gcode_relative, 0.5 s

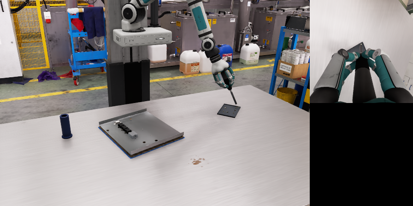R 529 396 128, 38 34 -86, 79 -61 11, 22, tips 0 -20 146, 18 -10 146, 14 12 145, -6 17 144, -17 -1 145. Base. Camera 1704 -528 650, -85 35 -40, 38 93 0

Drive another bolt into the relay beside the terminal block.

G91 G1 X-16.0 Y-46.5 Z-30.8 A28.0 B-0.3 C-7.9 S23.3
